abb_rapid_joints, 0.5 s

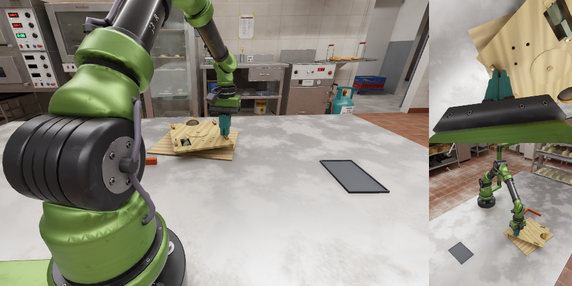R joints 15 42 -8 83 -11 64 -22, 466 -176 57, 1 -1 -100, 35 94 0, 5. Camera -174 -122 314, 90 -2 -43, -3 -100 -1
MoveAbsJ [15.1,41.8,-8.3,83.5,-10.8,64.1,-22.3], vmax, fine, tool0;
g_MoveTo 5.0;

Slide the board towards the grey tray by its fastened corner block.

MoveAbsJ [15.1,42.0,-8.4,83.0,-10.9,64.9,-22.3], vmax, fine, tool0;
g_MoveTo 20.0;
